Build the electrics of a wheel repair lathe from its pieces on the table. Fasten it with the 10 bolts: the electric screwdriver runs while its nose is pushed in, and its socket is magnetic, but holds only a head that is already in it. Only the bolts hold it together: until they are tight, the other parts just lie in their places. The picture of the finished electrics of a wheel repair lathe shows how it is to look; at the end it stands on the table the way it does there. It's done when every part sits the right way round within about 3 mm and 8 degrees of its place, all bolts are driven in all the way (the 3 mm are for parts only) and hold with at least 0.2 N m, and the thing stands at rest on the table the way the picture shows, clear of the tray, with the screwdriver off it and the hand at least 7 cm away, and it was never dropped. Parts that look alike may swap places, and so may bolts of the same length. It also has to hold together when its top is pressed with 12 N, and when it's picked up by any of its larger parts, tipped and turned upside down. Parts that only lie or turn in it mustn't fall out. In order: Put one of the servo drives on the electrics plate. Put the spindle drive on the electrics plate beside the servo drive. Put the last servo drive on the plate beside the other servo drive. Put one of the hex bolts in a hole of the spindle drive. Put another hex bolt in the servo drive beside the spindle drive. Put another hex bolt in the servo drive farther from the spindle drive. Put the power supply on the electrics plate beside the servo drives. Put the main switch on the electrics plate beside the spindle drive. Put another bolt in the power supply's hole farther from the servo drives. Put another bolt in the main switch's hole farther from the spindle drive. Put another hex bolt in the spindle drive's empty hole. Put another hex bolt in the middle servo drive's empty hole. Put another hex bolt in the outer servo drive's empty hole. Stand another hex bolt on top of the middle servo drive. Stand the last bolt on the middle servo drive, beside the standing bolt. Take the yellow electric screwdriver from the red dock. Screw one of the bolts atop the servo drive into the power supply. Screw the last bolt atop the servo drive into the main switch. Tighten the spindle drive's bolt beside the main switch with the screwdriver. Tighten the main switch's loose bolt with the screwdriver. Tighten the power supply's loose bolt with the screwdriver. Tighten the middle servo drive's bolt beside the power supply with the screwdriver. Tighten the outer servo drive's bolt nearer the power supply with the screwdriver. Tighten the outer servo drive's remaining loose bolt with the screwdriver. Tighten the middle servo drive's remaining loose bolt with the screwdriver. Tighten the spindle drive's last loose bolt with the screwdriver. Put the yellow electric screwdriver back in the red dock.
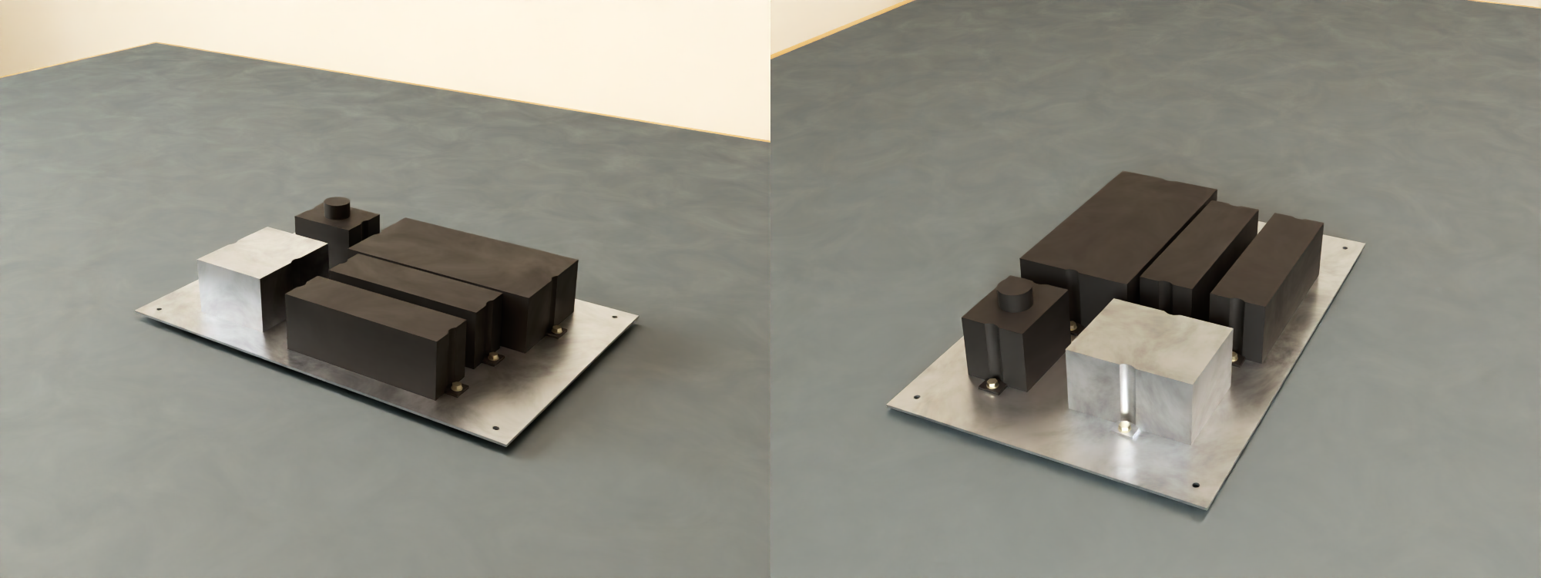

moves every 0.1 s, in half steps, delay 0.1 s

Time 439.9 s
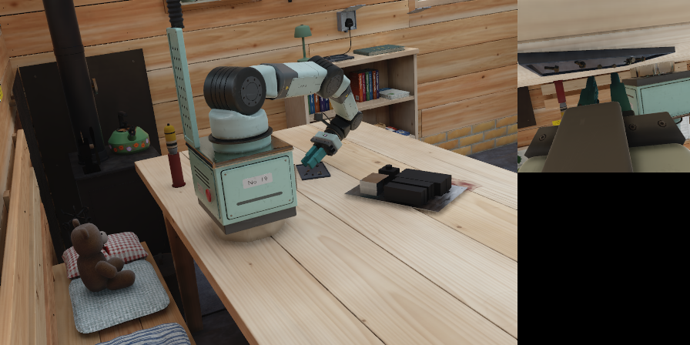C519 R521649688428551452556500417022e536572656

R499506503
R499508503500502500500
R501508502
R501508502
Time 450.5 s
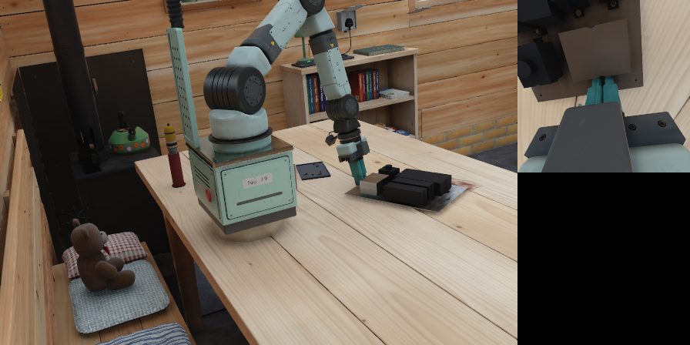C519 R558651636517597485433500426006e526516649

R500506500
R500506500
R500508500
R500500500
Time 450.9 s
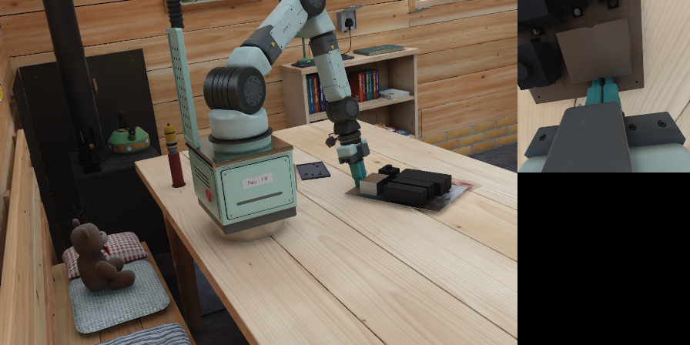C519 R558653636517597485433500426006e526517650

hold
hold
hold
hold
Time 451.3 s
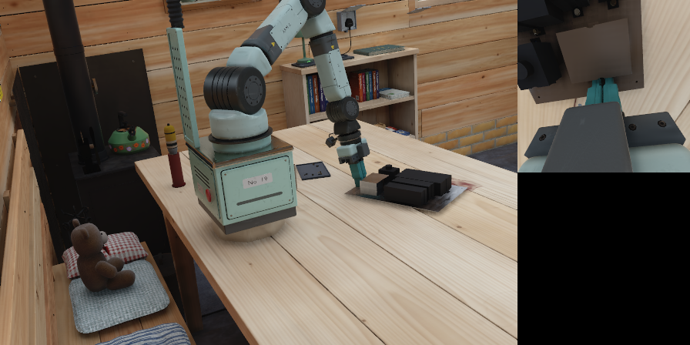C519 R558653636517597485433500426006e526517650

hold
hold
hold
hold
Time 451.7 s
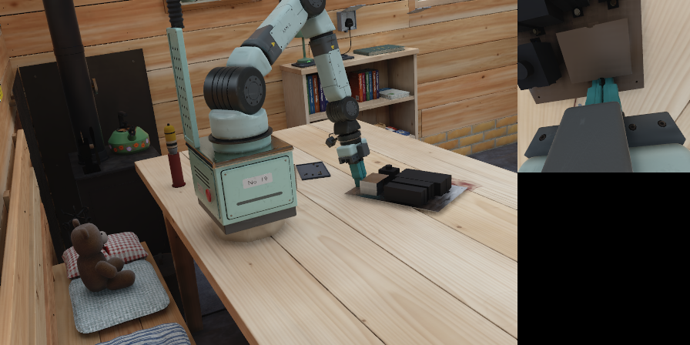C519 R558653636517597485433500426006e526517650

hold
hold
hold
hold
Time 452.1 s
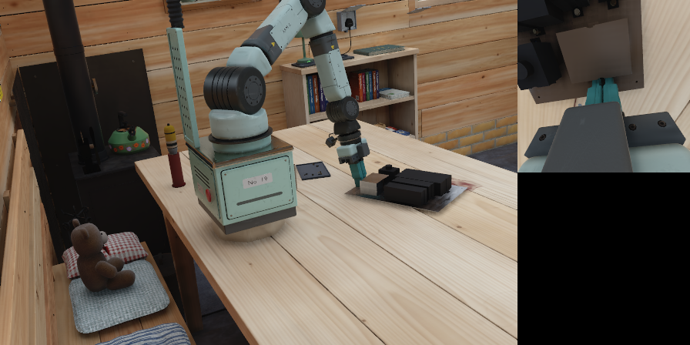C519 R558653636517597485433500426006e526517650

hold
hold
hold
R501500497
